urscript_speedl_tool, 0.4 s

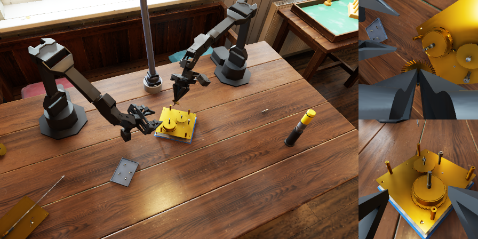R -33 886 700, 69 53 48, 58 -1 -82, 60. L 52 825 760, -27 80 -53, 60 57 57, 2. Camera 1001, 6 78 62, 100 -7 0

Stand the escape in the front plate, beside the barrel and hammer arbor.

speedl(in_tool([-0.089, -0.039, 0.006, -0.03, -0.15, 0.03]), a=5) # right
rq_move(22) # right
speedl(in_tool([0.020, 0.063, 0.028, -0.50, 0.01, 0.85]), a=5) # left
rq_move(255) # left
